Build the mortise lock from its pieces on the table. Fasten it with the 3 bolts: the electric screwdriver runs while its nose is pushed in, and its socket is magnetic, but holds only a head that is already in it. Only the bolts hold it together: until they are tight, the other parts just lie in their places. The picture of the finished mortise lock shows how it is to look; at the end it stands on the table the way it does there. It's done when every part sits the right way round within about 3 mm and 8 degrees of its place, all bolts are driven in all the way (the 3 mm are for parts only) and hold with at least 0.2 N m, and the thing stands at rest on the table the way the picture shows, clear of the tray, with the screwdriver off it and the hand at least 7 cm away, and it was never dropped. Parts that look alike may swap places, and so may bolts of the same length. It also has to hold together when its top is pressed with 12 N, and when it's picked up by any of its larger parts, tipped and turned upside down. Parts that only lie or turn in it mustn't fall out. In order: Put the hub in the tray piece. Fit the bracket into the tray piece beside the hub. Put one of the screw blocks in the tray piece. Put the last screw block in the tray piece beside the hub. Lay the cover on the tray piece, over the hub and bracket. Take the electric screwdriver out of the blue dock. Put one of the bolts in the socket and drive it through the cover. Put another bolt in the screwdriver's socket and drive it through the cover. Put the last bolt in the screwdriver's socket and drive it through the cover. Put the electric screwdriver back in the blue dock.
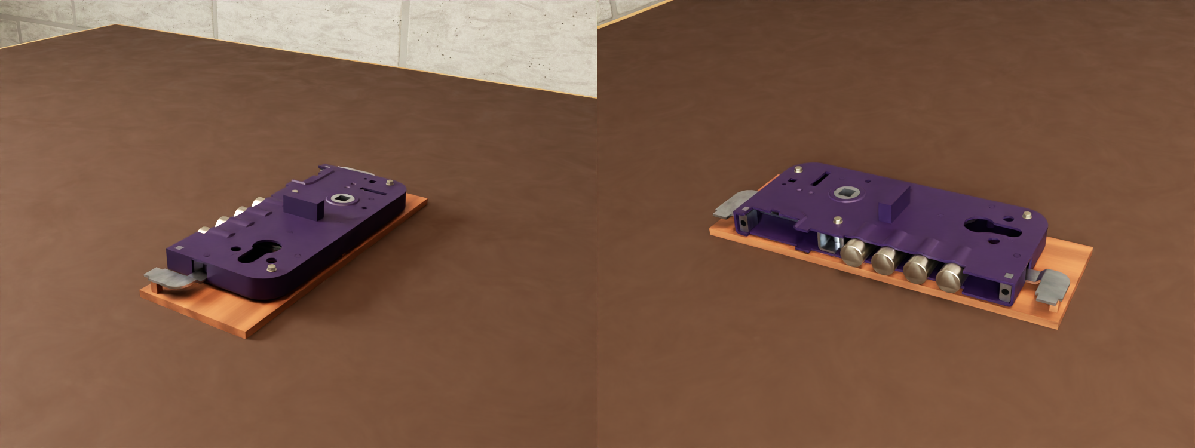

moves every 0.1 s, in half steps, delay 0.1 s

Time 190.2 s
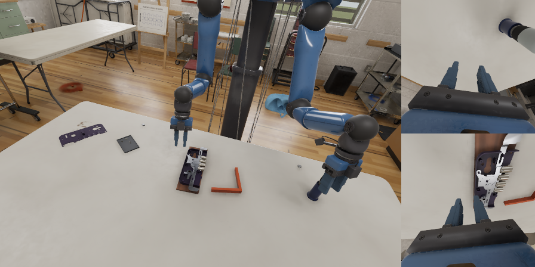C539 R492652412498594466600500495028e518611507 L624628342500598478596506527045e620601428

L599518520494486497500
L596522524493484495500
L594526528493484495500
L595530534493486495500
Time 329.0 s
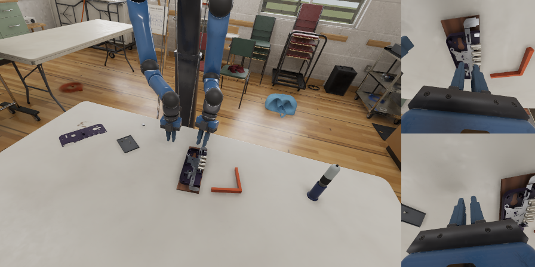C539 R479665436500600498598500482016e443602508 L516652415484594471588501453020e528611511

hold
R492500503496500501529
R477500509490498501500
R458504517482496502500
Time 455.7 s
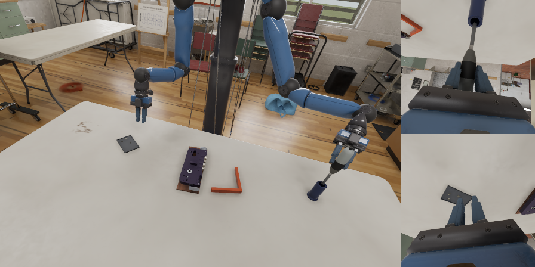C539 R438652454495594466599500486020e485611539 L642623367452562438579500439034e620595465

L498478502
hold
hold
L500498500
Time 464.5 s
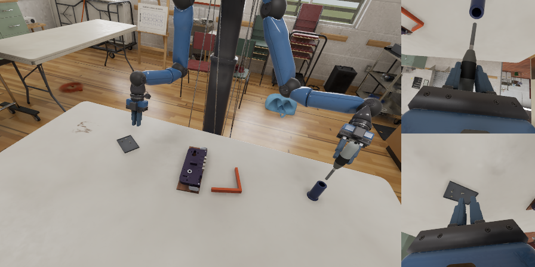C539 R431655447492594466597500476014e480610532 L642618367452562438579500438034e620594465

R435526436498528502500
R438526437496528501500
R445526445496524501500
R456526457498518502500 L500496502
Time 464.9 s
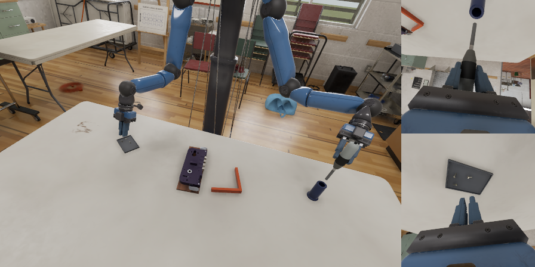C539 R419660434485593468591500458010e471607518 L642618367452562438579500438034e620594465

R473528475498512502500
R491530491
R500524500
hold
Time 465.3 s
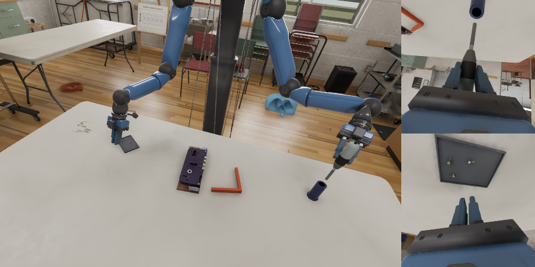C539 R411667426481593468585500448010e467605511 L642618367452562438579500438034e620594465

hold
hold
hold
hold
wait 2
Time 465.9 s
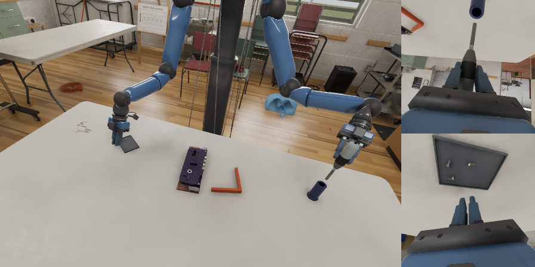C539 R412669426480593468585500448010e467605511 L642618367452562438579500438034e620594465

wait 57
R502500502502496500500
R507500505506484499500
R511500509508474501500
R513500508510468501500
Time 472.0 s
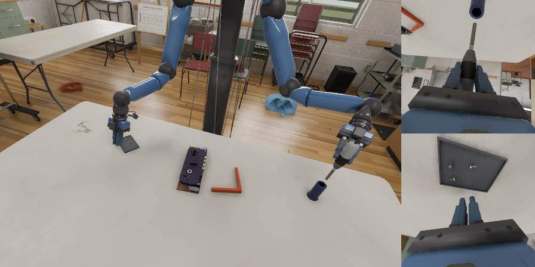C539 R413669427483594469589502455010e466605511 L642618367452562438579500438034e620594465

R515500510510466501500
R515498508510466501500
R515500510512468500500
R515500508512468500500
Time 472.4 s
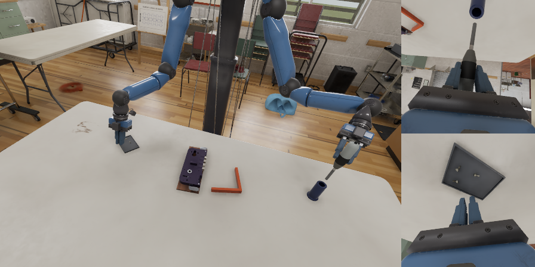C539 R416669429490596473598505479010e466604511 L642618367452562438579500438034e620594465

R515500508510466501500
R515498508510466501500
R513498510510468501500
R513500510510468501500
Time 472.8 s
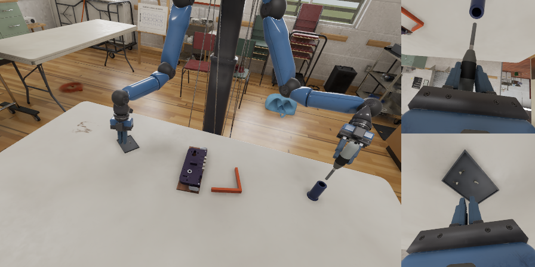C539 R419669430495598480600506505010e466604509 L642618367452562438579500438034e620594465

R513500510510466501500
R513498508512466500500
R513498508512468500500
R513500510510468501500
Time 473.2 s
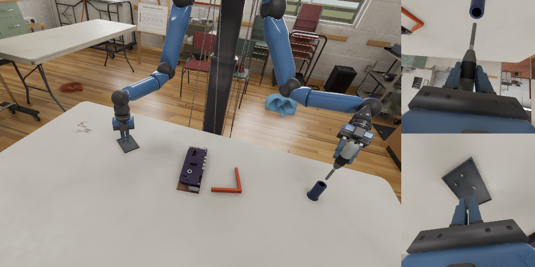C539 R422669432499599487595505531010e465603508 L642618367452562438579500438034e620594465

R512500513510466501500
R511500511512466500500
R509502509510468501500
R509502509508470501500
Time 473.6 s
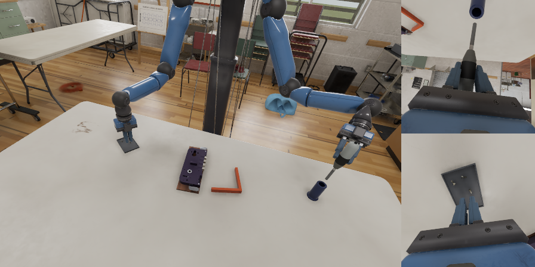C539 R425669435500600496584502555010e465602506 L642618367452562438579500438034e620594465

R509508509508476501500
R507520505
R504522503
R502512502500500500500
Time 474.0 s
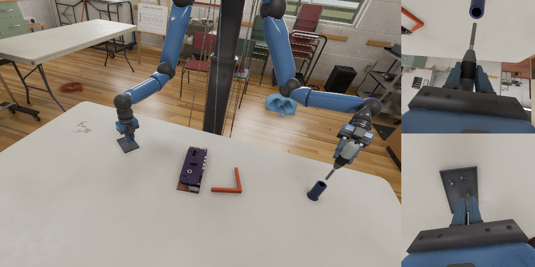C539 R427672436500600500575500566010e466602505 L642618367452562438579500438034e620594465

R500504502
hold
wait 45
R500504500
R500512500500502500500
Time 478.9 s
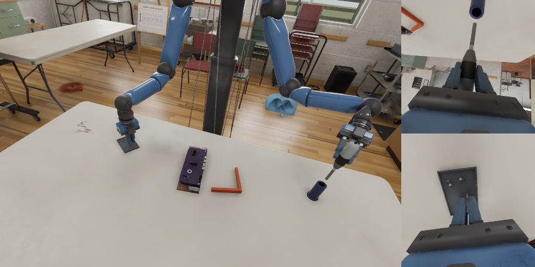C539 R427673436500600500575500566010e466602505 L642618367452562438579500438034e620594465

R500514500500504500500
R500510500
R500508500
R502506500
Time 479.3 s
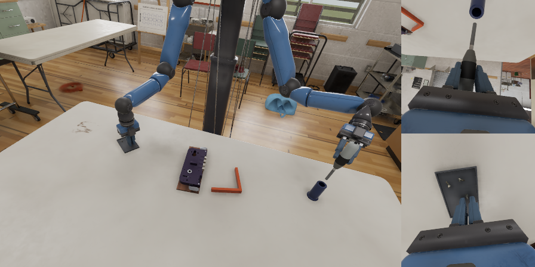C539 R427676436500600500576500564010e465602504 L642618367452562438579500438034e620594465

R502504500
hold
hold
R500502502500500500490
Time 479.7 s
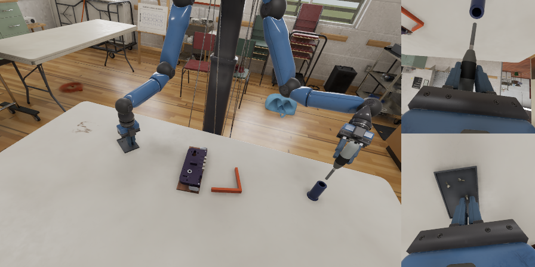C539 R427676436500600500577500564010e465602504 L642618367452562438579500438034e620594465

hold
hold
hold
hold
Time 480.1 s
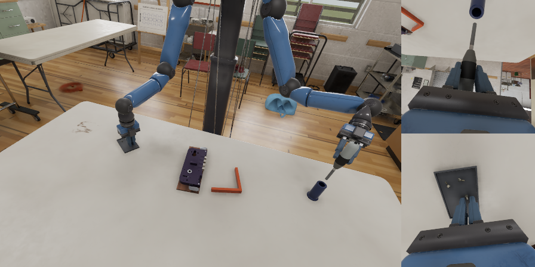C539 R427676436500600500576500564003e465602504 L642618367452562438579500438034e620594465

hold
hold
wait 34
R500498500 L494498503
R502482500 L482498504500504502500
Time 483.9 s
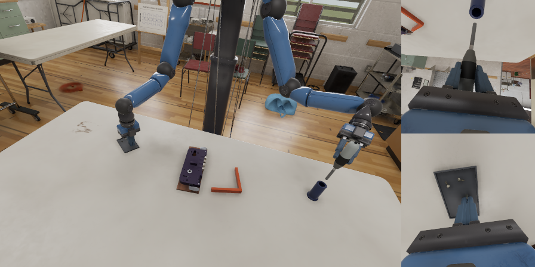C539 R427676436500600500576500564002e465602504 L642618367452562438579500438034e620594465

R504468501500498500500 L465500511502508502500
R510472503499488506500 L444498517502514502500
R514482502498478512500 L424498524504518503500
R519490504496474515500 L411500528505522505500
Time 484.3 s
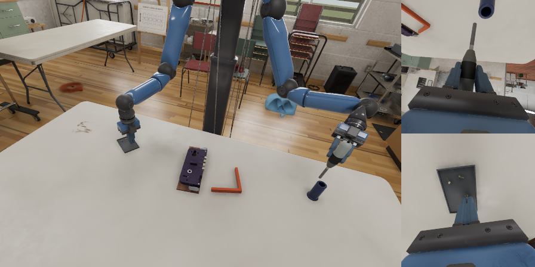C539 R428672436498600499574502567002e467603506 L635618369448563442575501434034e617596466

R521496503496470515500 L405502530505522505500
R521498503496470517500 L403502531507524505500
R523498503496470517500 L403502531507524505500
R525498503496468517500 L403502533507524505500
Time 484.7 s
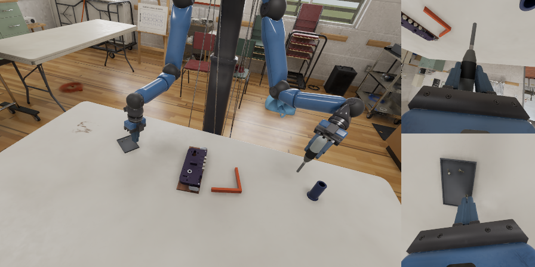C539 R433670436487599495557512582002e473606512 L614619376437563455563507422034e610600468

R525498503496468517500 L403504533505524505500
R525498503494470517500 L403504531505524505500
R525498503494470517500 L401504533507524505500
R525498503496470517500 L401504533507524505500
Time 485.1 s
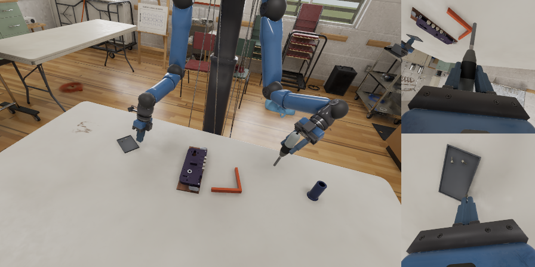C539 R438670437476596487533521592002e478609520 L592620382428563470547513413034e603603471

R525498503496470517500 L400504535505524505500
R524498501496470517500 L399502533505524505500
R524498501496470517500 L399502531507522505500
R524498501494468517500 L403500531507522505500
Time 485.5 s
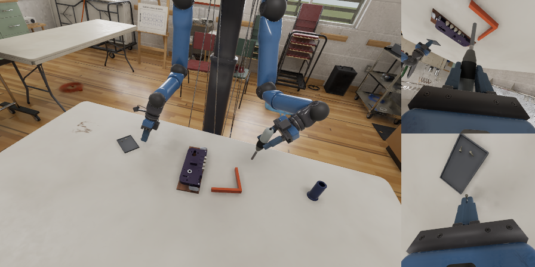C539 R444669437468592478508526596002e482610527 L570622390422561487530518406034e596605473

R526498501494468517500 L405500530507524505500
R529498502496470517500 L405504530507524505500
R526496501496470517500 L405504530505524505500
R528496500496468517500 L405502532505522505500
